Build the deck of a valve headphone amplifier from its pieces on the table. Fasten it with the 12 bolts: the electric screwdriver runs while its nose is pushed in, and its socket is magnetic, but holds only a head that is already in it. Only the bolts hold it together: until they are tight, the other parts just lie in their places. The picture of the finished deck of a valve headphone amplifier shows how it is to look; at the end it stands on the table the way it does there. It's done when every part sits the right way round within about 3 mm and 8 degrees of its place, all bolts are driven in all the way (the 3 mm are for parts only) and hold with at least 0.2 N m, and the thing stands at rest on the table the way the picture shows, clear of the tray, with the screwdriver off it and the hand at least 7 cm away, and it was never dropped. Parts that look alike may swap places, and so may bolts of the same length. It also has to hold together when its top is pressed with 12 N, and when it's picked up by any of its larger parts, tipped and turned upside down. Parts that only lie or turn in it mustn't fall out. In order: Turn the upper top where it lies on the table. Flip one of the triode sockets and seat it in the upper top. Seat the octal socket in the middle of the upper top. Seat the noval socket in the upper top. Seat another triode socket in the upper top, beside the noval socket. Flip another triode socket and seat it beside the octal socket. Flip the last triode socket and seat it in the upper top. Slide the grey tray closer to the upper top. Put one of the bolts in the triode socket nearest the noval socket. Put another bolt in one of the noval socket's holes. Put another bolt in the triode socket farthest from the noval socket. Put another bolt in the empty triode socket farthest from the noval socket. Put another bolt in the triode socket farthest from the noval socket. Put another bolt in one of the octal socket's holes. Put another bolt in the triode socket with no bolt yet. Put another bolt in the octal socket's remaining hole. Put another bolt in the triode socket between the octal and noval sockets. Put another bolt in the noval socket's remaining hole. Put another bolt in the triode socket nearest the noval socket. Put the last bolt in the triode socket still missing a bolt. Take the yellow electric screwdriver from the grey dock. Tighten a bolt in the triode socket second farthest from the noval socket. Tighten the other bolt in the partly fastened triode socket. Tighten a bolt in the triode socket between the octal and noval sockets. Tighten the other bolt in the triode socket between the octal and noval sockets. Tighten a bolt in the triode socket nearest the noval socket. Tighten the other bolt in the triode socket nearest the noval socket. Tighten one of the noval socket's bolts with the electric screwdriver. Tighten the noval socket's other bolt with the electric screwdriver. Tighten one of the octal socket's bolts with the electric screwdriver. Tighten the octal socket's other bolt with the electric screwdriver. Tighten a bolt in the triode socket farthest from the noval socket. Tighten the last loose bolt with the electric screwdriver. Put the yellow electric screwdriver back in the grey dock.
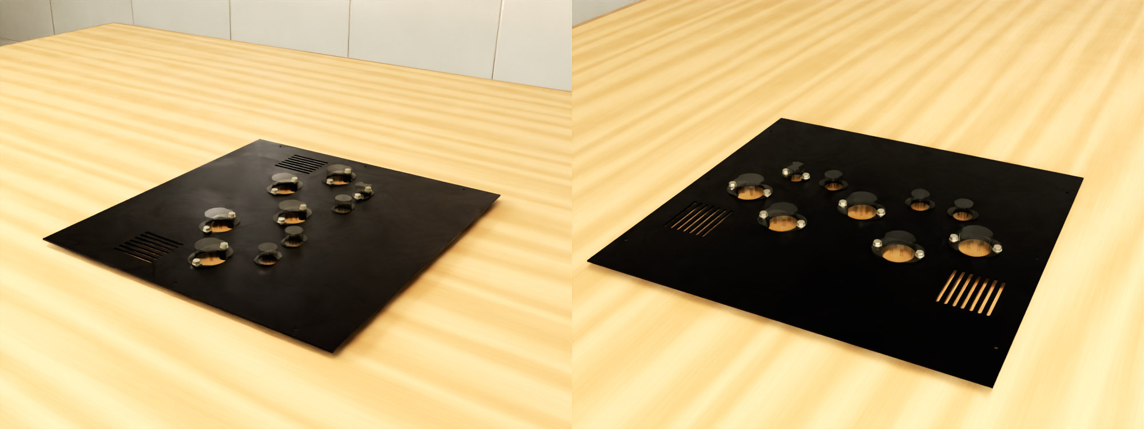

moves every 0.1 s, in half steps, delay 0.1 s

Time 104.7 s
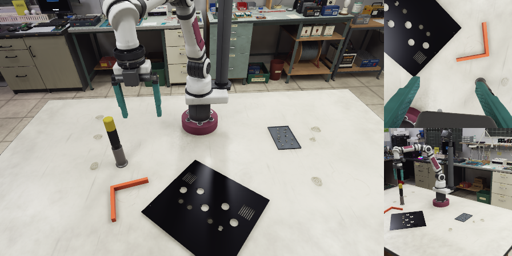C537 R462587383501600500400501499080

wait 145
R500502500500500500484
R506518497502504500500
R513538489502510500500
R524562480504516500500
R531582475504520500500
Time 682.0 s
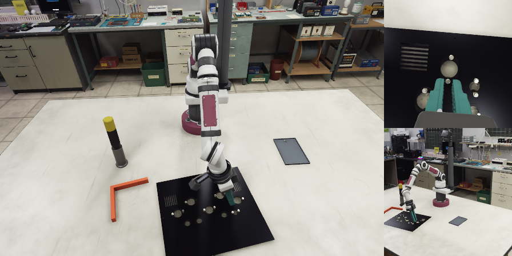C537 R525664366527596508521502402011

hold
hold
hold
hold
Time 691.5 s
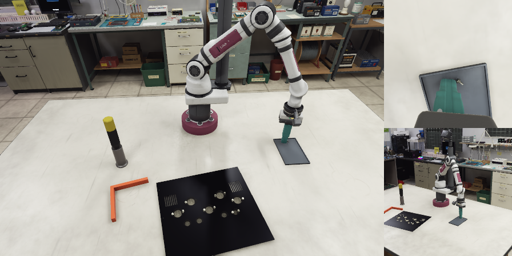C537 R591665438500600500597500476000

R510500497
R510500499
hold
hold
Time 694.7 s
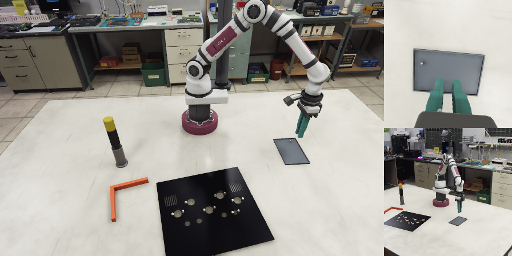C537 R596645425500600500504500400011

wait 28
R500500500500504500507
R500504504500516500500
R501506508500530500500
R500510516500544500500
R500512520500556500500
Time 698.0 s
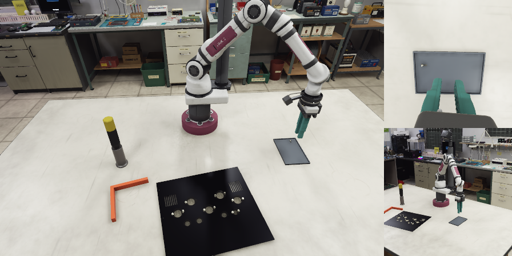C537 R596646426500600500493500400018

R502512522500564500500
R502510522500566500500
R502512524500568498500
R500514524500568498500
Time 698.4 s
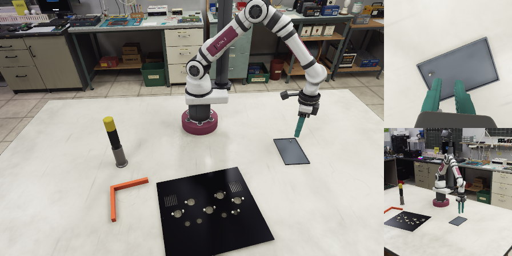C537 R597648430499600500452499412018

R500514524502568500500
R500516522502568500500
R500518522500568500500
R502522522500568498500
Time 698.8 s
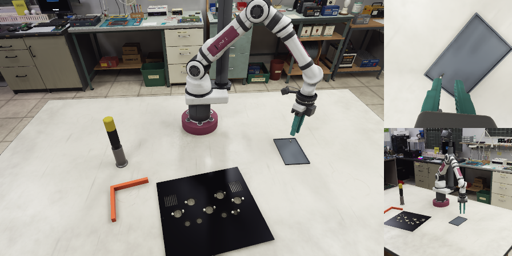C537 R597651435500600500417500445018

R502524522500566498500
R502528520500558500500
R503532514500540500500
R501534506500524498500
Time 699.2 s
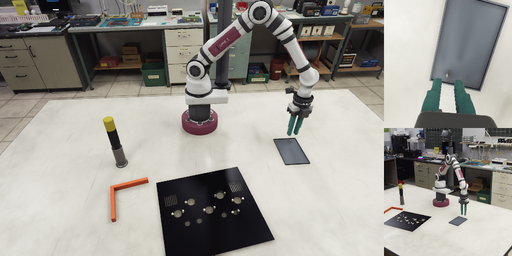C537 R597657440500600500401500487018

R500522502
hold
R500500500500500500500
hold
